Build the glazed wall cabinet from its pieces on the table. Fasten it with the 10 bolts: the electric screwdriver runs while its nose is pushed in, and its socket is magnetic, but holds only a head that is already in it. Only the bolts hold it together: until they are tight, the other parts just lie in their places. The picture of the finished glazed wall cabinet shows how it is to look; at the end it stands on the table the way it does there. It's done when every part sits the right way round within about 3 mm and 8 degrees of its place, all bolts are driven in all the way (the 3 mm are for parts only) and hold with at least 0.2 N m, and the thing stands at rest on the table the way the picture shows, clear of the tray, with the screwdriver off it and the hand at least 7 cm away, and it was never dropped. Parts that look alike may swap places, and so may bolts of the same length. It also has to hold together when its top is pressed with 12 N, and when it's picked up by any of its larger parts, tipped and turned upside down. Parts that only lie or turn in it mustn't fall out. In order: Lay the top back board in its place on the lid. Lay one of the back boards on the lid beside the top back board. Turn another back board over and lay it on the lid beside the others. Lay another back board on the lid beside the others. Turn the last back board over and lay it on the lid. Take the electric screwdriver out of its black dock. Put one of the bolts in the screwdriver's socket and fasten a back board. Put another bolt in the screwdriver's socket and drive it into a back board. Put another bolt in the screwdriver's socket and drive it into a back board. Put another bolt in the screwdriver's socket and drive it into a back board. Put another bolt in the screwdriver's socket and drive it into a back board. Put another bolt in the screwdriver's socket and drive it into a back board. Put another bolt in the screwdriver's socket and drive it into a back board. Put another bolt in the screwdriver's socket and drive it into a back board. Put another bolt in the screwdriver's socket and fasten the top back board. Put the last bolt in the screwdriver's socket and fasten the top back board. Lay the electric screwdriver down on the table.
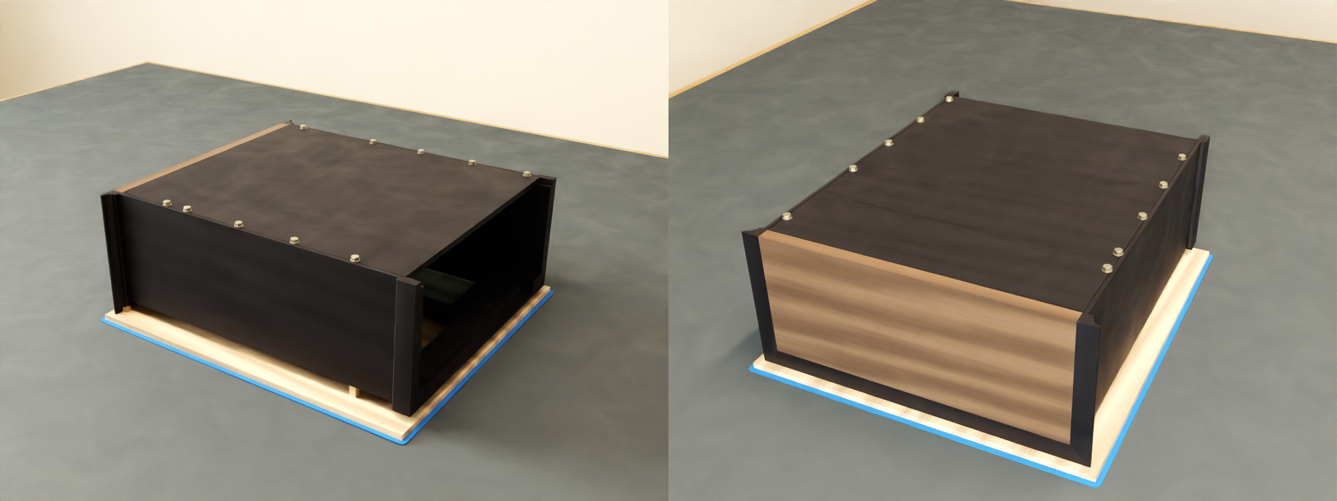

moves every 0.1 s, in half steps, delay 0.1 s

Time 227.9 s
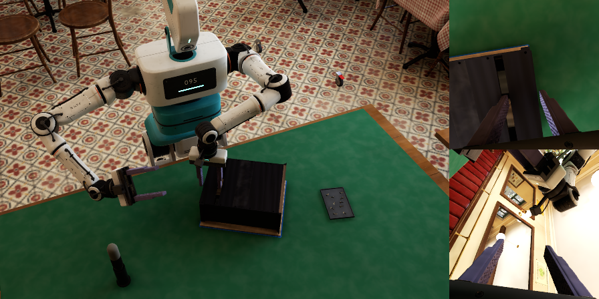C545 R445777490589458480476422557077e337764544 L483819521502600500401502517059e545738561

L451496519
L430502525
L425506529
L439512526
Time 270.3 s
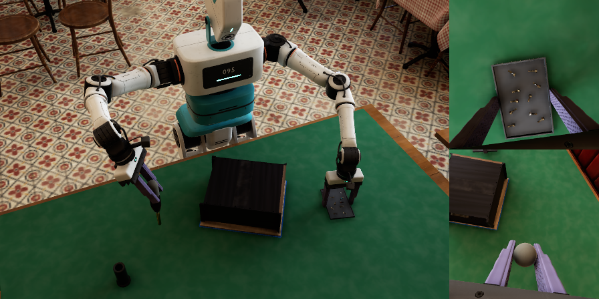C545 R446768466541591494486499401034e395722540 L607850520500600500401500488096e606761592

L501474503
L502470507
L503474516
L507480523
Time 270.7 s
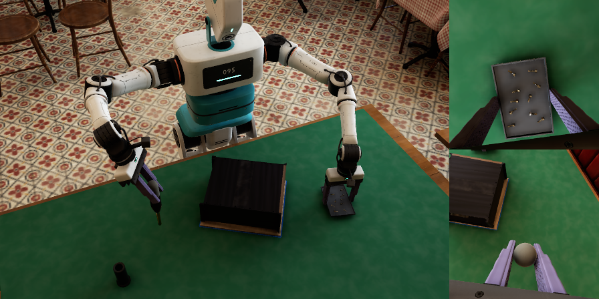C545 R446768466541591494486499401034e395722540 L607846522500600501401500488096e607757593

L512488534
L513494542
L517496550
L517496556
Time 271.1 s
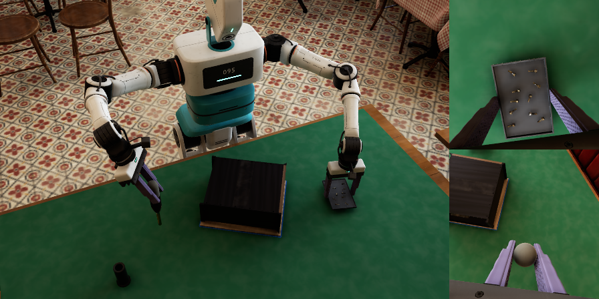C545 R446768466541591494486499401034e395722540 L610845530500600500401500488096e613755600

L517494561
L515492560
L515494556
L516494548
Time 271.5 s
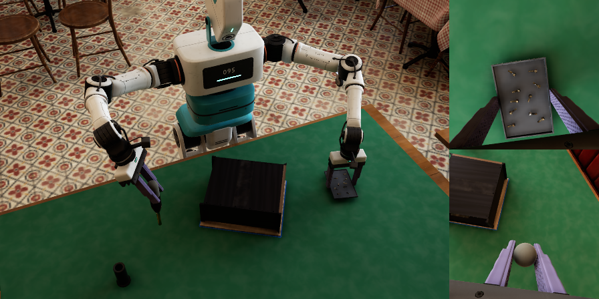C545 R446768466541591494486499401034e395722540 L614845543501600500401501488096e620753612

L515496537
L510496527
L506502519
L502508511
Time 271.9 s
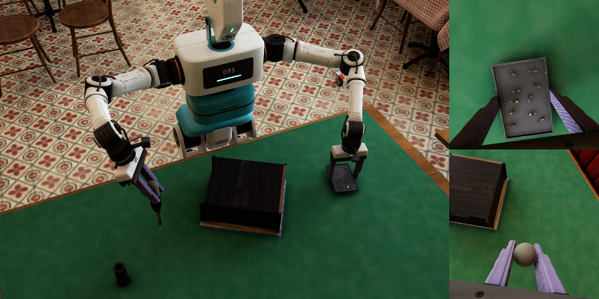C545 R446768466541591494486499401034e395722540 L616846550500600500401500488096e623753620

L502512507
L501512503
L500508500
L500506500500500500518
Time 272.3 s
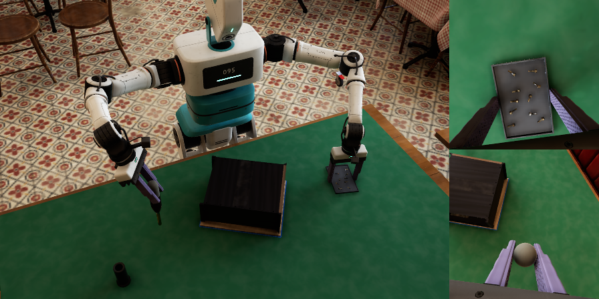C545 R446768466541591494486499401034e395722540 L617850551500600500401500488096e623754621

L500504500
hold
hold
hold
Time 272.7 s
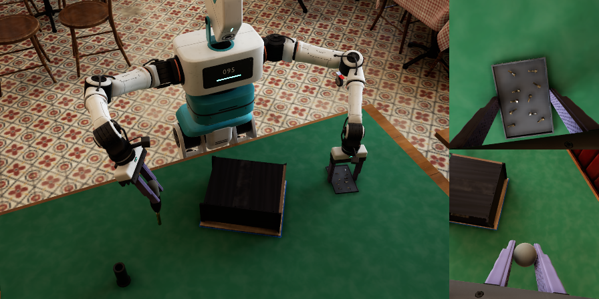C545 R446768466541591494486499401034e395722540 L617850551500600500401500488104e623754621

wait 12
L499498502
L499490502
L499480502
L500472500500500500460
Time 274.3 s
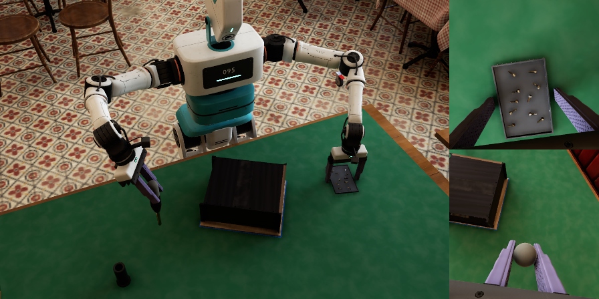C545 R446768466541591494486499401034e395722540 L617849551500600500401500488114e623754621

L501460496500500500460
L501450492500500500460
L500460487500520500500
L502478488501550498500
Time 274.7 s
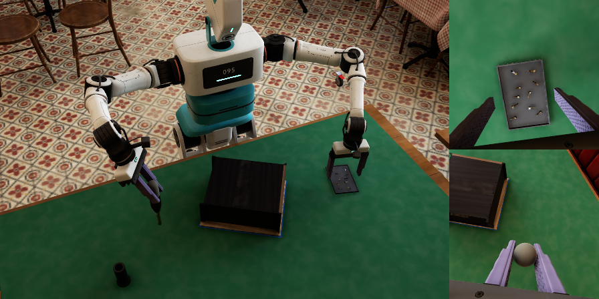C545 R446768466541591494486499401034e395722540 L617840550500600500401500488114e623751622

L502490488501568498460
L503492486501574498460
L501492485501576498460
L501494484501576498460
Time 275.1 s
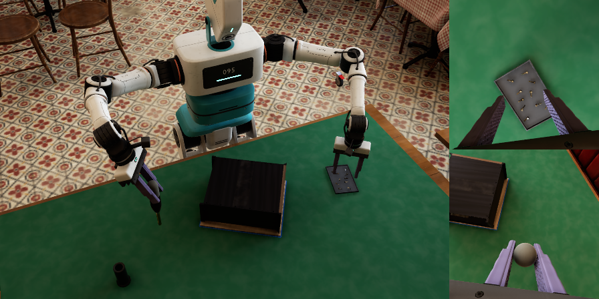C545 R446768466541591494486499401034e395722540 L618836547502600500406501534074e623750620

L502496482503576499460
L500498481503576499476
L498500480501576498500
L499502483501576498500e493496483
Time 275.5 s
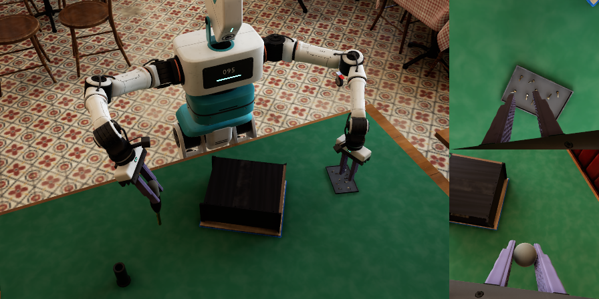C545 R446768466541591494486499401034e395722540 L618835543503600500441501581034e621751616

L501504485503568499500
L499506489503558499500
L501520490501536498500
L501532490500514500500
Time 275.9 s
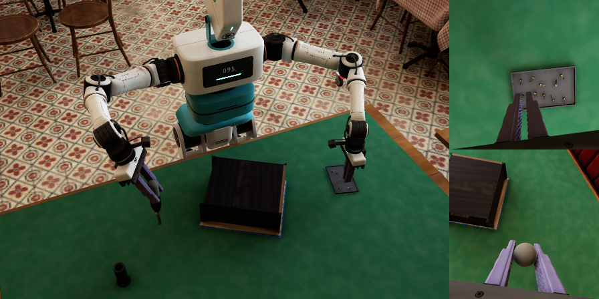C545 R446768466541591494486499401034e395721540 L618836540504600500489500599009e620751612

L502528494500502500500
L501512498
hold
hold
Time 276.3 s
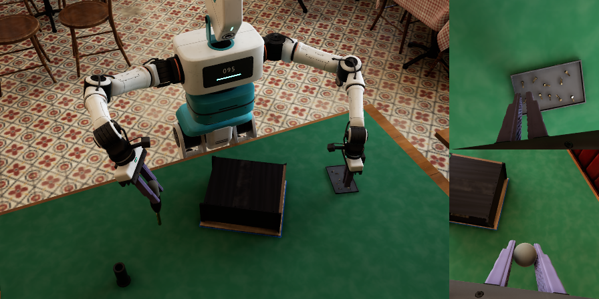C545 R446768466541591494486499401034e395721540 L618842538504600500495500600009e619753610

hold
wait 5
L500502500
L498510499
L494518500
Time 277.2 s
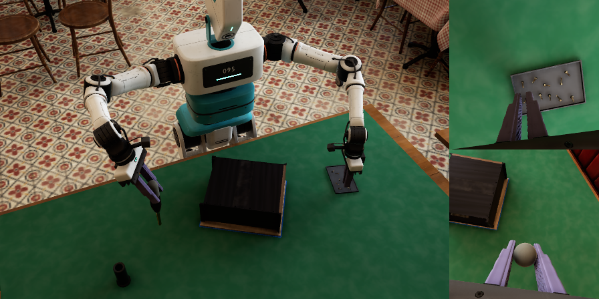C545 R446768466541591494486499401034e395721540 L618842538504600500495500600009e619753610

L492520499
L492520499
L496518501
L497512501
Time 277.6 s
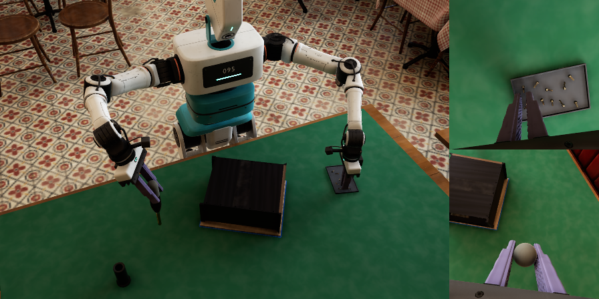C545 R446768466541591494486499401034e395721540 L617846538504600500495500600009e618755609

L500508500
L500508500
L500506500
L500504500
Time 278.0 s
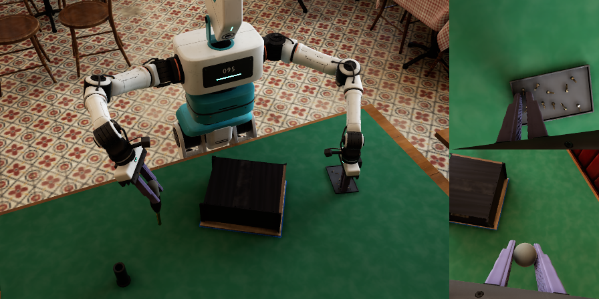C545 R446768466541591494486499401034e395721540 L616848538504600500495500600009e618756609

L499504502
L499506502
hold
L500504500500500500491
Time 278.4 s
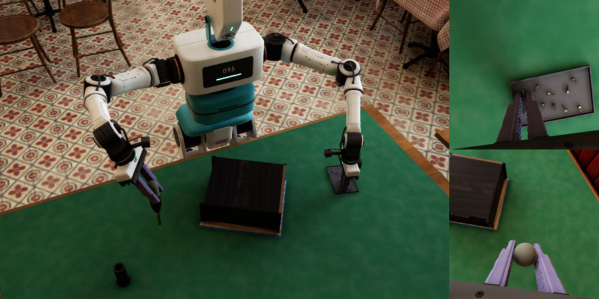C545 R446768466542591494486499401034e395721540 L616849538504600500495500600009e618756609

hold
hold
hold
hold
hold
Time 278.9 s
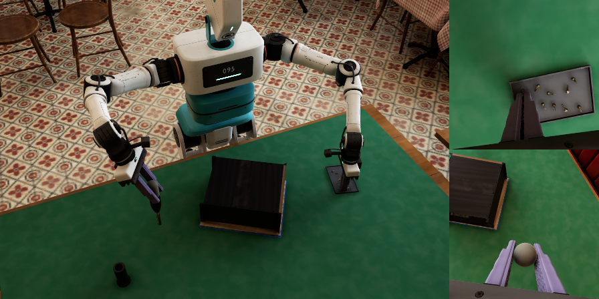C545 R446768466542591494486499401034e395721540 L616849538504600500495500600001e618756609

hold
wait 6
R510498508500498500500 L497488501499500502500
R526496522500496500500 L496460501501500504500
R547494535500492500500 L484430499499500515500
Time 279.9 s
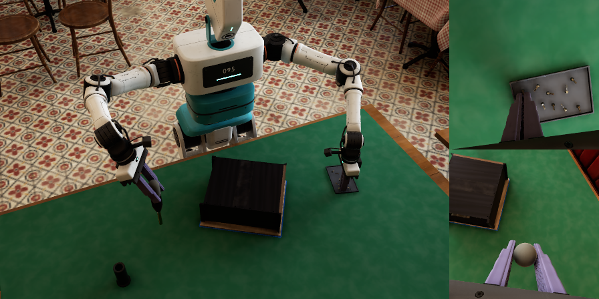C545 R448768467541591494487499401034e394722540 L616847538503600500495500600001e618756609

R564492547500488500500 L462410500500500532500
R576490555500486500500 L446406497500500544500
R582490557501486498500 L441408493498500550500
R586488559503486499500 L430420493498502550500
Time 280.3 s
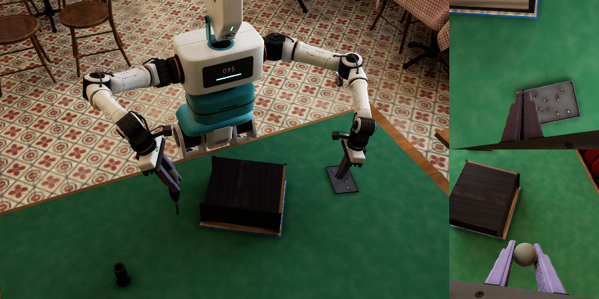C545 R463767478542591497496499400034e394720541 L607827538478598499495500600001e620752612

R591486562501486498500e525476496 L418436491500502551500
R589484566500486500500 L404458491500500551500
R583482566500486500500 L392480489498500550500e494526492
R584480564501486498500 L384488486498500550500
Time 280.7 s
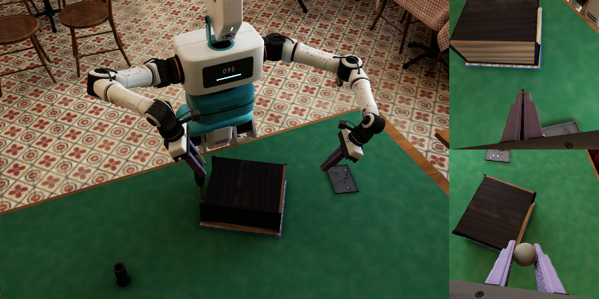C545 R483764492542591502507499400034e399716540 L587815535443582498496499600001e619753611

R586484563501486498500 L384488486498500550500
R588486566500486500500 L384486488498500548500
R586486571502484501500 L385486490498500548500
R586484569501484498500 L384488492497500547500
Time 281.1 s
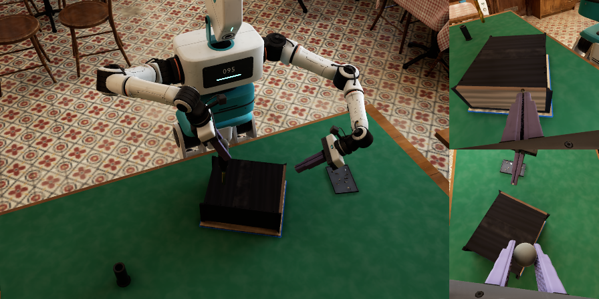C545 R502761506541591507518500402034e408711538 L561812533417556498497499600001e617762609

R589488560501486498500e563474494 L385490490497498546500
R591488556500486500500 L400492489499498540500
R588486557500486500500 L427492490498500531500
R581488559501488498500 L456494493497500520500
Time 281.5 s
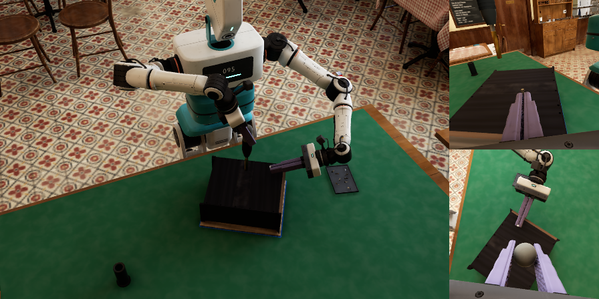C545 R522758520540591512529500404034e423705537 L538810531404527497497499600001e611775606

R572490554501488498500 L482498498
R555496544501490498500 L496500501
R535508527501494498500 L499500502500500500500
R517512512
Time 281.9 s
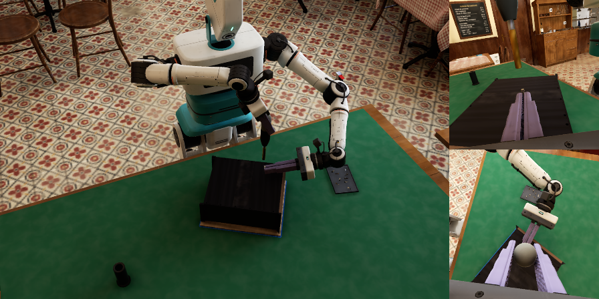C545 R537758531539591516537500407034e436703537 L534810530402521496496500600001e609779605

L500500500
hold
hold
hold
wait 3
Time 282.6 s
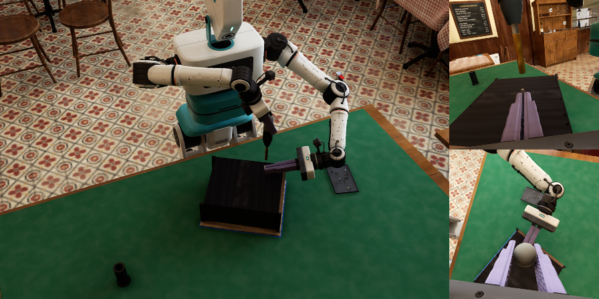C545 R538759532540590516537500407034e438703536 L534810530402521497496500600001e609779605

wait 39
R498506499
R496524494
R494534494
R497526497
R499516497
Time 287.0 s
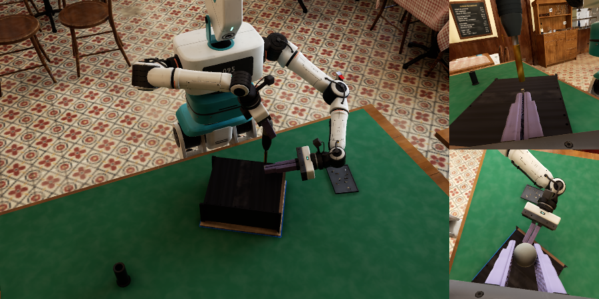C545 R537764531540590516537500407034e437705535 L534810530402521497496500600001e609779605

R501510498 L500498500
R500508500
R497506501
R497504501
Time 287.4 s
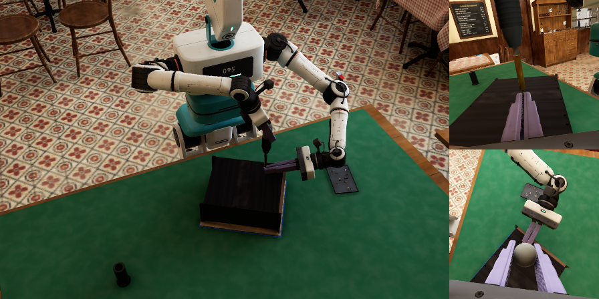C545 R537767531540590516537500407034e437706534 L534810530402521497496500600001e609779605

R500504500
R500506500
R500508500
R497510501
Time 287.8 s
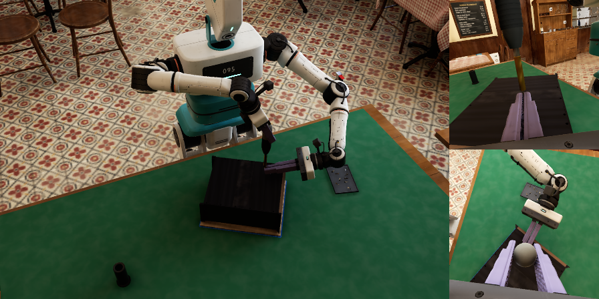C545 R537768531540590516537500407034e437706534 L534810530402522497496500600001e609779605

R497512501
R497514501 L500494500499500504500
R497514501 L500492500500500506500
R497514501499498502500 L498490499500500513500
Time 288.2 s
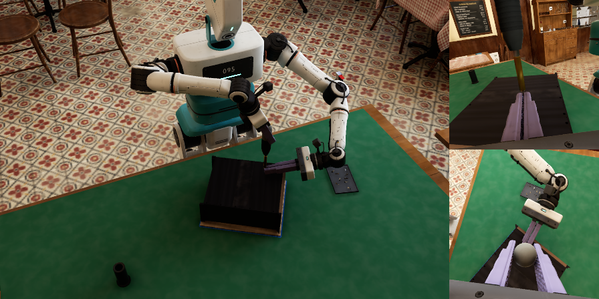C545 R537769531540590516537500407034e436707534 L534811530402522497497500600001e609779605

L498492499499500516500e491512497
L498492499499500521500
L500492500499500521500
L500494500499498516500
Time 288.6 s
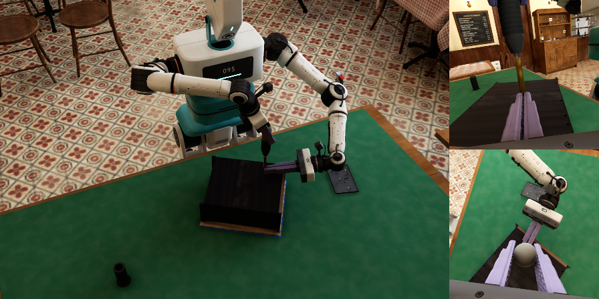C545 R537770531540590516538500407034e436707534 L534810530401512497497500600001e607781604

L500496500499498508500
R499504502
R499500502
R499498502
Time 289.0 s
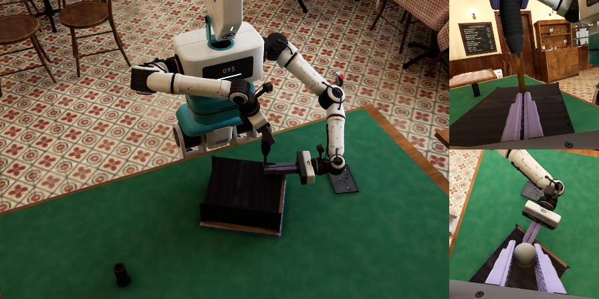C545 R537770531540590516538500408034e436707534 L534810530400505496496500600002e605784604

hold
hold
hold
hold
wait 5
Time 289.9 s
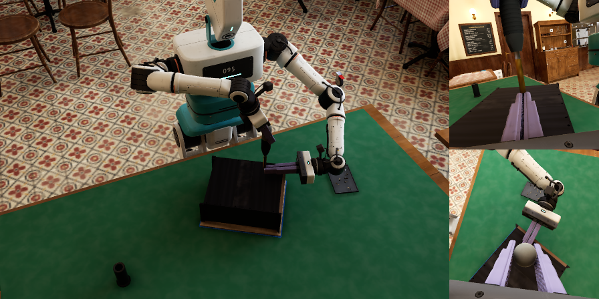C545 R537769531540590516538500407034e436707534 L534810530400505496496500600001e605784604

hold
R500502500
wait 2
L500498500499500502515
L500498500499500502508
hold
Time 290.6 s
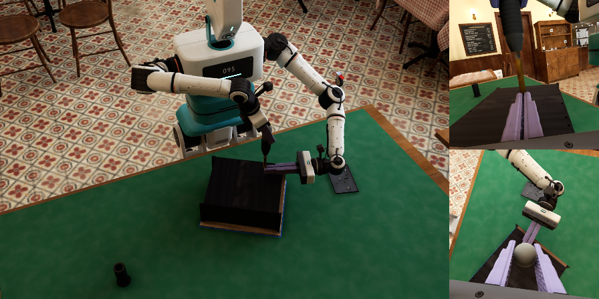C545 R537769531540590516538500407034e436707534 L534810530400505496496500600001e605784604

hold
hold
hold
hold
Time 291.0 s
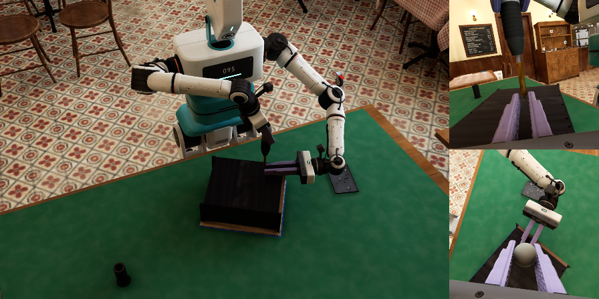C545 R537770531539591516538500407034e437707534 L534809530400504496496500600011e605784604

R501496503
L501502503
L504502501
R500494500 L514500503
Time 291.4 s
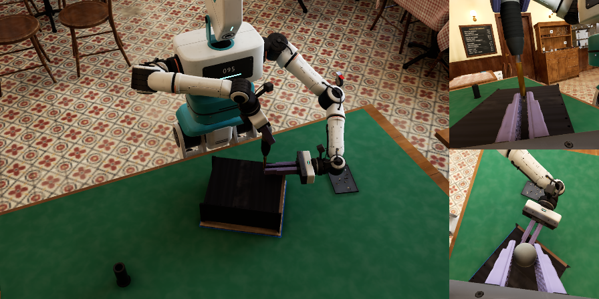C545 R537770531539591516538500407034e437707534 L534809530400504496496500600011e605784604

R498492499 L530500504
R496478499 L543500504498500493500
R496458501 L549502506494500481500
R487456506 L557506511490502467500
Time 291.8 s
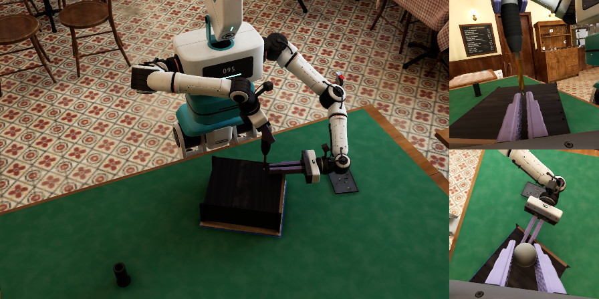C545 R537768531539590516538500407034e437706534 L540809531400506496496501600009e607783605

R476468515 L572512512488504456500
R459486526 L585514512485504451500
R443508538 L590514516485506451500
R431522548499500502500 L592512516485508451500e527440520
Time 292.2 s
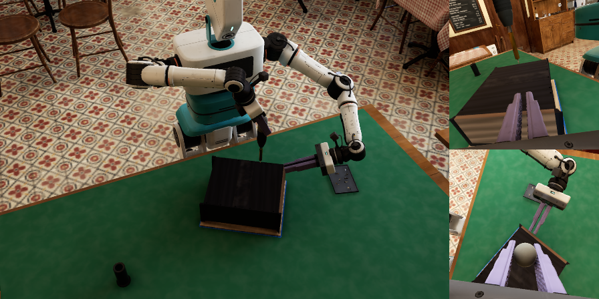C545 R532761534539591516538500407034e431703536 L556812533407536496500511599009e614772609

R422526556 L594510517488510449500
R419528559 L594510517488510447500
R421530558 L592514514488512447500
R430526552 L593514513490512450500
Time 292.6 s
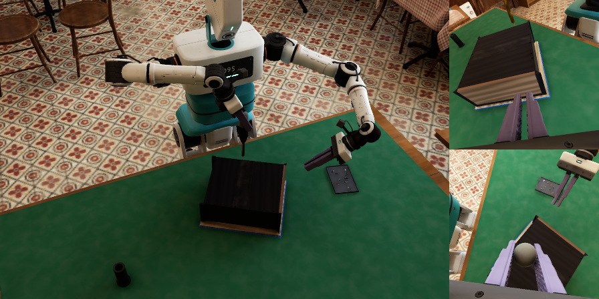C545 R515767546539591515538499407034e414704540 L577814537427568496512519597009e619760614

R439522543 L590512514491514451500
R456520529e463506517 L586518514494516449500
R477522518 L578530512496514450500
R493518508499500502500 L570546511497514453500
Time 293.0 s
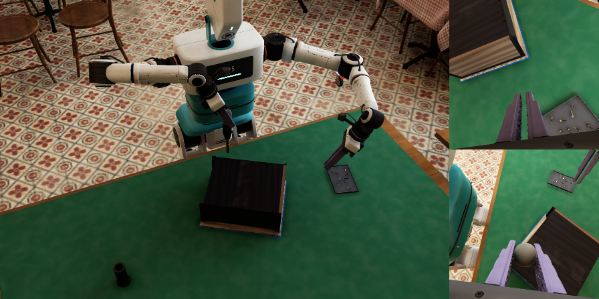C545 R502773555539591515538499407034e401707544 L597817540458591497530518594009e621753617

L564564511498516451500
L554570508498516455500
L540566505500512464500
L527560501500508475500
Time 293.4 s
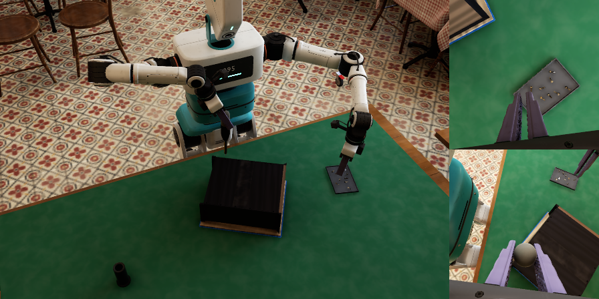C545 R501775557539591515538499407034e400707544 L611830542492600498545506589009e622753617

L515556499
L508540501
L504518501
hold
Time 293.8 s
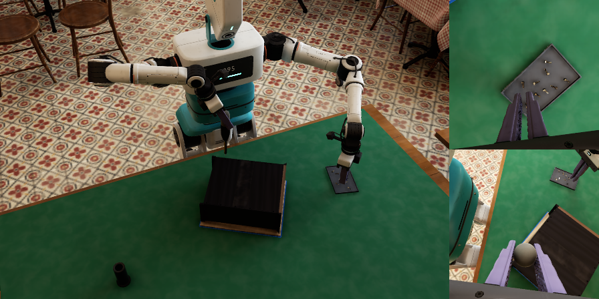C545 R501775556539591515538499407034e400707544 L616842542503600498549500587009e621757616

hold
hold
hold
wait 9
R499506497 L496506501501502498500
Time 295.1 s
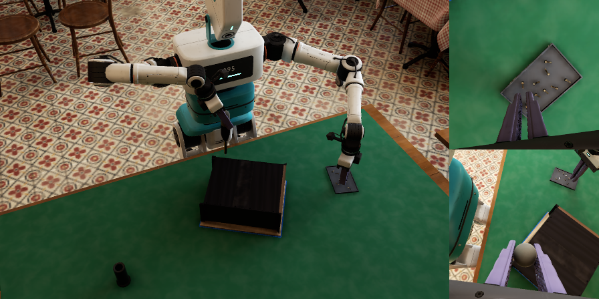C545 R501775556539591515538499407034e400707544 L616842542503600498549500587009e621757616

R497514497 L490514503
R497514497 L490520505500502500500e500500500
R499510496 L492522506
R499506496 L495516503498502499500
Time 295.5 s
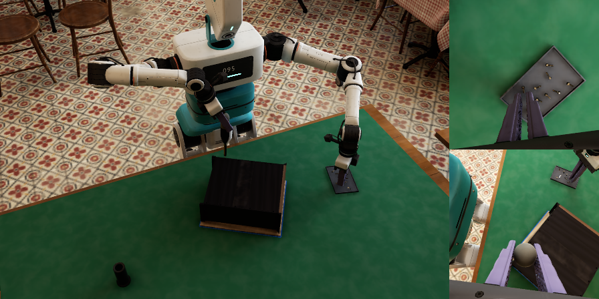C545 R500778556539591515538499407034e400708544 L614845543504600498550500587009e621757615

R501502498 L500512500
R500502500 L503508499
R500502500 L500506500
R500502500 L500504500
